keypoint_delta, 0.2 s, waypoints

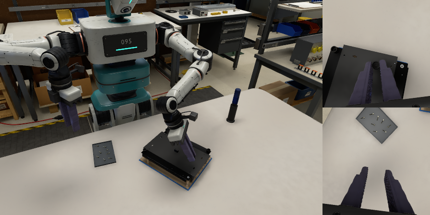R -317 522 635, -1 100 0, 80 0 -60, 34. L 140 674 634, 43 90 -11, -26 0 -97, 16. Base. Camera 782, 1 57 82, 100 -2 0

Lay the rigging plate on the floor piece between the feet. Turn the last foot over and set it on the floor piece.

R500500500501500500500500500 L497504488493500498491500466 B500500500
